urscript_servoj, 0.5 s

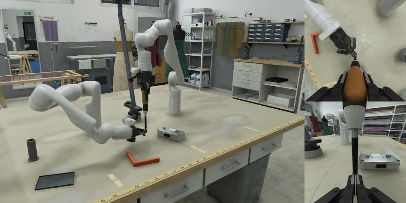R joints -50 84 -51 114 -7 43 129, 334 -143 63, -30 92 -27, 95 31 0, 2. L joints 66 32 11 72 -5 77 -126, 327 -124 264, 1 0 -100, -94 33 -1, 36. Camera 1424 -866 599, -78 56 -27, 58 81 0
servoj([-0.8771, 1.4704, -0.8926, 1.9928, -0.1260, 0.7507, 2.2502]) # right
rq_move(250) # right
servoj([1.1454, 0.5518, 0.1853, 1.2526, -0.0913, 1.3448, -2.1972]) # left
rq_move(148) # left

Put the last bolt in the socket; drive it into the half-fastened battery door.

servoj([-0.8784, 1.4709, -0.8931, 1.9926, -0.1267, 0.7514, 2.2506]) # right
rq_move(255) # right
servoj([1.1777, 0.5595, 0.2474, 1.2447, -0.1250, 1.3572, -2.4385]) # left
rq_move(196) # left
